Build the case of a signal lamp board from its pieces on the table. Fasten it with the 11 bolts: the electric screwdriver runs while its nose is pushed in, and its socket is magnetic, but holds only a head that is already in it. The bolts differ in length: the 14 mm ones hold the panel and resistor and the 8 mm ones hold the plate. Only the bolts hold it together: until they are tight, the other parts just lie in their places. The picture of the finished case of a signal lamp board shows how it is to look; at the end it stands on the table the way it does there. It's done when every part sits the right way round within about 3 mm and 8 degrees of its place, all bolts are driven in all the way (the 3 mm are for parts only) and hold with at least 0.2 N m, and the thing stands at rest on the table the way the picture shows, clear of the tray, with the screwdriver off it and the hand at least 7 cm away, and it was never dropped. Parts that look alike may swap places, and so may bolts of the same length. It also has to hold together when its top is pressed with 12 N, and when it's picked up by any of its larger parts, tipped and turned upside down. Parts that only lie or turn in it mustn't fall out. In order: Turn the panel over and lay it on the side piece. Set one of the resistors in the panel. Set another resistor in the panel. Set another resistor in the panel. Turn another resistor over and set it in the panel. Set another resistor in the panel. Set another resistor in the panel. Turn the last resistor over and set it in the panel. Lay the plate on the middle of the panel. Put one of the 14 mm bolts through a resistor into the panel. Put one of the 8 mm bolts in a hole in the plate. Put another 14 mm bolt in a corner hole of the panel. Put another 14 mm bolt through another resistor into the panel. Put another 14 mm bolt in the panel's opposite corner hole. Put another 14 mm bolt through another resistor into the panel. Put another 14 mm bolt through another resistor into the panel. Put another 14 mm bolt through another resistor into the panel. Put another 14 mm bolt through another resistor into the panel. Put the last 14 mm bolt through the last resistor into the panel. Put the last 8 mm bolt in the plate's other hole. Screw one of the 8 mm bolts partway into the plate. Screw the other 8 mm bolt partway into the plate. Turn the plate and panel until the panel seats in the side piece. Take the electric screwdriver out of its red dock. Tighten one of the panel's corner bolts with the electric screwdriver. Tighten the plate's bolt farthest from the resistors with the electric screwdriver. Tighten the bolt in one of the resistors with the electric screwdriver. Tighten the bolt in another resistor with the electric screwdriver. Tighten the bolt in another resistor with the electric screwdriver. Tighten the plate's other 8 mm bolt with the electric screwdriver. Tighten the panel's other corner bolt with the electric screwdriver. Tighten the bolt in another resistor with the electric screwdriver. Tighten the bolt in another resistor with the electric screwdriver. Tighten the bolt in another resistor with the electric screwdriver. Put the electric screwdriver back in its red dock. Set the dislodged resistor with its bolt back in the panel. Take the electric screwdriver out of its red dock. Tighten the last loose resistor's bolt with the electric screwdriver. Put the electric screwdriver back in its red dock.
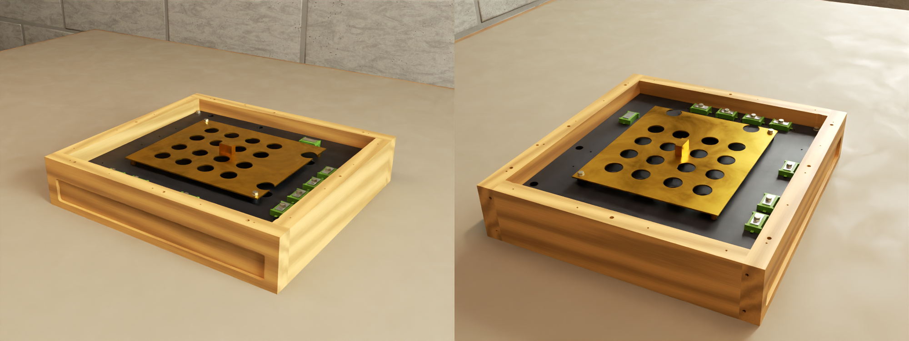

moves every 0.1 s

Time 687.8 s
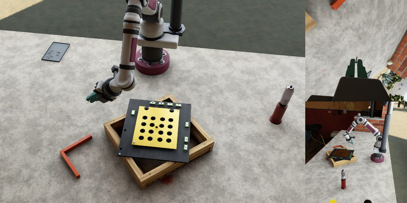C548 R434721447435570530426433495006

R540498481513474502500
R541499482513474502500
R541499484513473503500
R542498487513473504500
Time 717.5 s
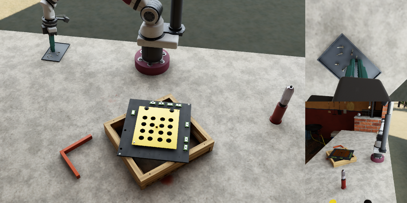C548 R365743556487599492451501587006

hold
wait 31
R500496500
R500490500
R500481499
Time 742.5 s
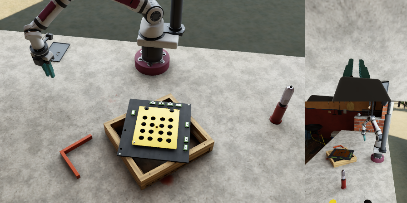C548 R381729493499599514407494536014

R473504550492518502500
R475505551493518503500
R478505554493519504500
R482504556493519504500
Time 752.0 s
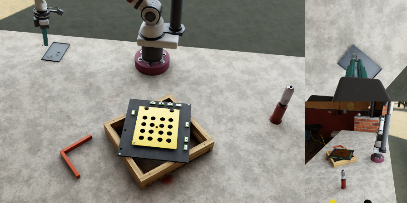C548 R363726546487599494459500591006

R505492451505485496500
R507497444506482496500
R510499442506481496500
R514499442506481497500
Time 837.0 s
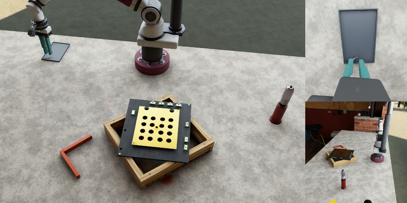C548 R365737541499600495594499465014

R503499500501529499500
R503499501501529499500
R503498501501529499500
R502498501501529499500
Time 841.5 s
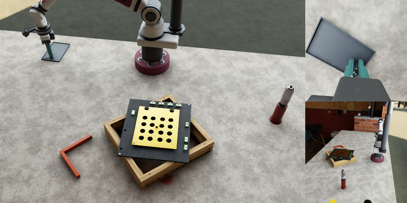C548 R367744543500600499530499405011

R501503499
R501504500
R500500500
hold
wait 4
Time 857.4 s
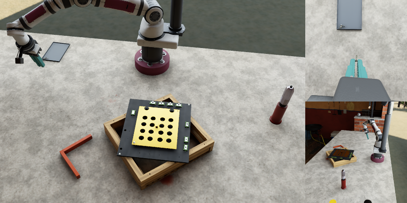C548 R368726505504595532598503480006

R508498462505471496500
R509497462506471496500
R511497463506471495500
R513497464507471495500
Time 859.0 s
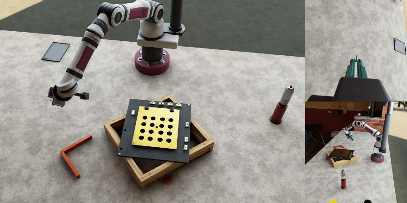C548 R399722446453576544507454588006

R527498471513473497500
R527498472513473497500
R528498472513474497500
R530498472514474498500
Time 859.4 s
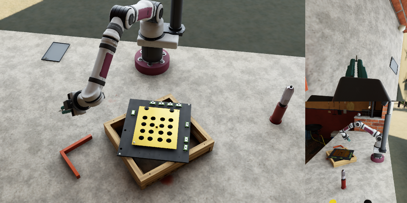C548 R411721434439571536471438573006

R531497473515475499500
R531497475515475499500
R531497477515475500500
R532497479515474501500
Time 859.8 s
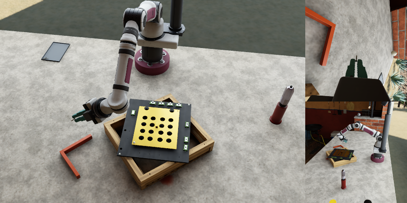C548 R424720423428564526448425541006

R533497480516475501500
R534497480516476501500
R534498481516476502500
R534498482516476503500
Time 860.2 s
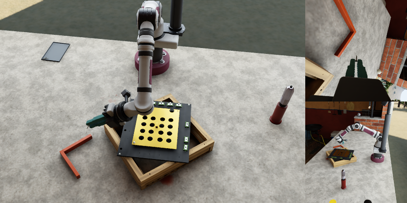C548 R439719415419558511442418502006

R535498483517476504500
R536497484517476504500
R538497485516477505500
R540498485516477505500
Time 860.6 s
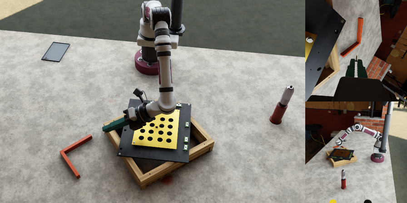C548 R452718409415552497452419467006

R541499487517477506500
R540498490516477507500
R541497492516477508500
R541497492516478509500
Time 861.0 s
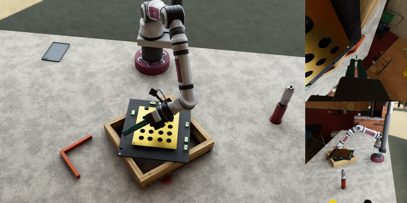C548 R472716404414545477481429432006

R541498493516478510500
R542499495515478510500
R542498496515478510500
R542497497515478511500
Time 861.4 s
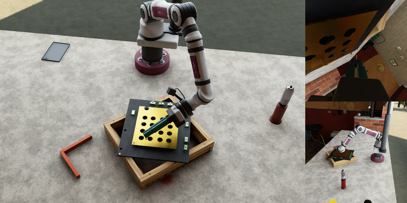C548 R490716402418540458516446417006

R542497498514479512500
R542497499513479513500
R542498501513479513500
R542498503513479513500
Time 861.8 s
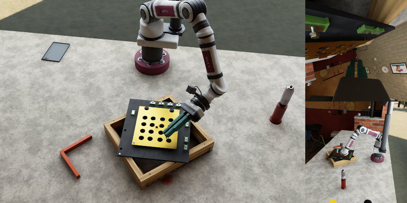C548 R508714402427535441551470419006

R541499505512480514500
R538500506510481514500
R529506505508485511500
R518511503505490507500
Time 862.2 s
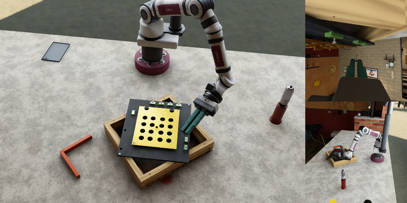C548 R523715404438532428574494433006

R509514502503495504500
R502513501
R500509500
hold
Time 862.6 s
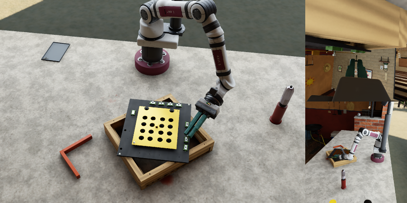C548 R526720405440531426577498437006

hold
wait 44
R499501500
R498502501
R498502501
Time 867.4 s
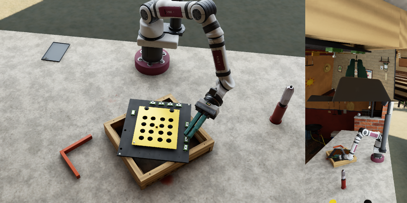C548 R525720405440531426577498437006

R498502500
hold
R499501500
R500501501
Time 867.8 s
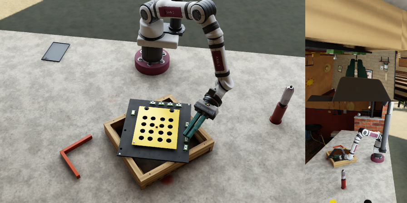C548 R525721405440531426577498437006

hold
hold
R499501500
hold
hold
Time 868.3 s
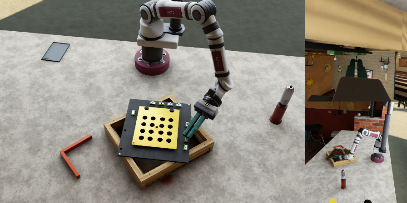C548 R524721405440531426577498437006

R500501499
hold
R500501500
R500500500
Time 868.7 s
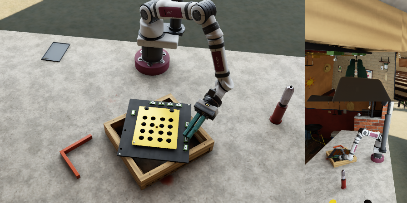C548 R525722405440531426577498437006

hold
hold
hold
hold
hold
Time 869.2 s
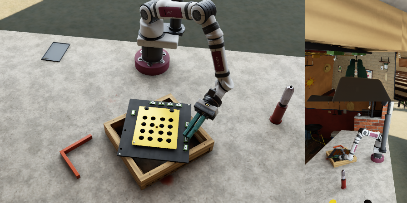C548 R525721405440531426577498437006

hold
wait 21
R500499499
R500499500
R500499500
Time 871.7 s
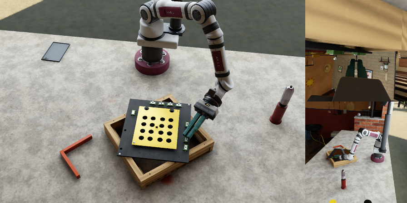C548 R525721405440531426577498437006

hold
R500501500
hold
R501501501
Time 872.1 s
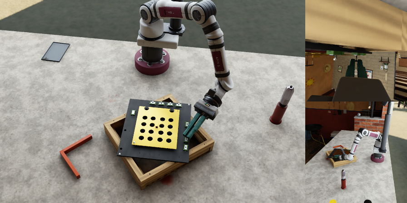C548 R525721405440531426577498437006

hold
hold
R499500500
hold
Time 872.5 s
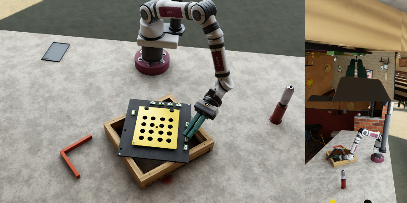C548 R525721405440531426577498437006

hold
R500501499
hold
hold
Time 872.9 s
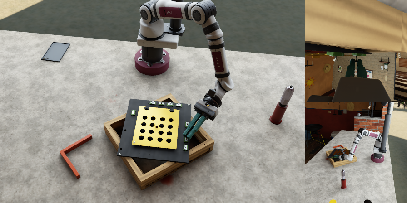C548 R525722405440531426577498437006

R500501500
R500502500
R500503500
R500503501
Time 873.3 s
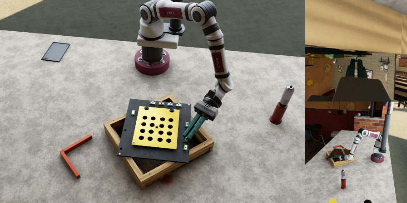C548 R525723405440531426577498437006

R500502501
hold
R500501500
R500501499
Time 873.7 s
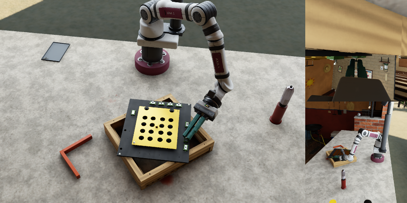C548 R525723405440531426577498437006

hold
R500501500
R500501501
hold
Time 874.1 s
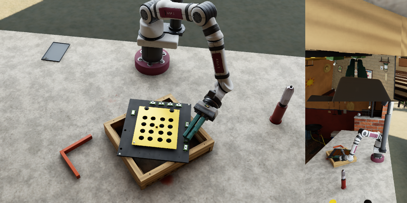C548 R525723405440531426577498437006

hold
R499501500
hold
R500500500500500500500
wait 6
R499500500500500500514
R499501500500500500507
hold
hold
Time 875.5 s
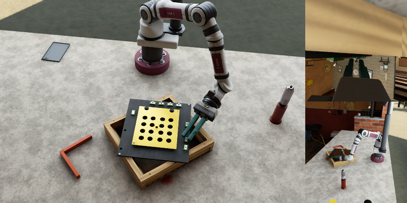C548 R524724405440531426577498437013

R500499500
R500496500
R500493500
R500491500
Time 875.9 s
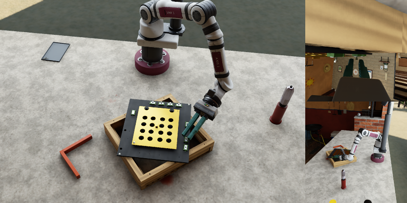C548 R524722405441531426578498437013

R500491499
R500494499
R500498500
hold
hold
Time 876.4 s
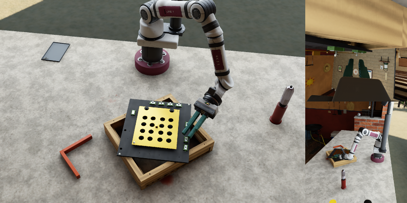C548 R524720405440531426578498437013

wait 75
R500499500
R499492499500501499500
R498483499
R486484497497507495500
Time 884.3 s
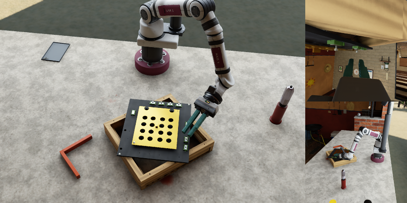C548 R524717404440532426577497436013

R470491494494514490500
R459498493492518487500
R454501494491520485504
R453502496490522485500
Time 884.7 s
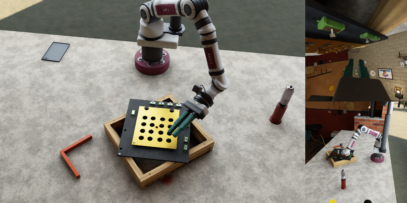C548 R511714402431535437561480423013

R454502498489522486500
R453503500488523486500
R453503502488523486500
R453503504488523487500
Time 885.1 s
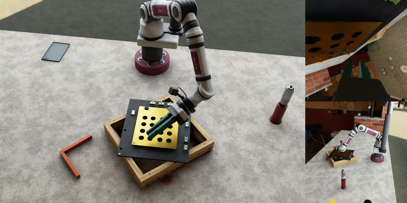C548 R488715401421544457521454414017

R453502505487523488500
R454503507487523489503
R455503508487523489500
R455503510486524490500
